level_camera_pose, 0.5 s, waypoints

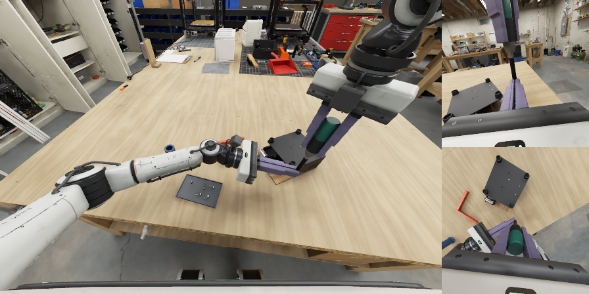R 226 263 239, 0 100 1, 67 1 -74, 30. L 218 379 242, 97 14 -18, -18 0 -98, 3. Base. Head 0 48. Camera 511, 0 74 67, 100 0 0
R557566310500600501567501426030 L554595311597514482482500402003 B500500500 E500500

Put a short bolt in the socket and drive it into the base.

R556565310499600501567501425000 L554594310597514482482500402000
